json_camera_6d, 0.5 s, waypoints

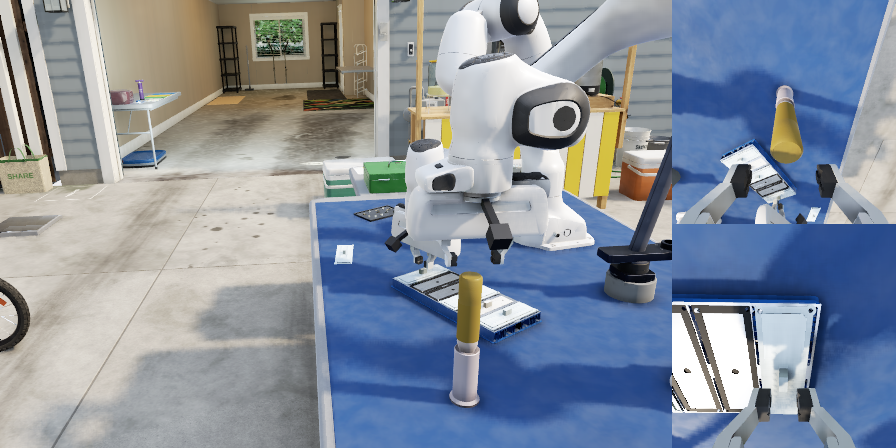R 209 88 1272, 4 95 32, -56 -25 79, 22. L 206 48 791, 3 94 33, -100 4 -4, 56. Camera 1322, -3 -95 -33
{"right": {"position": [0.209, 0.088, 1.272], "rotation": [-0.830, 0.209, -0.517, -0.556, -0.248, 0.793], "gripper": 0.022}, "left": {"position": [0.206, 0.048, 0.791], "rotation": [0.056, 0.325, -0.944, -0.998, 0.044, -0.045], "gripper": 0.056}}

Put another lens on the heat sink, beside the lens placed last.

{"right": {"position": [0.147, 0.047, 1.320], "rotation": [-0.617, 0.273, -0.738, -0.787, -0.174, 0.592], "gripper": 0.022}, "left": {"position": [0.206, 0.048, 0.791], "rotation": [0.057, 0.325, -0.944, -0.998, 0.045, -0.044], "gripper": 0.056}}
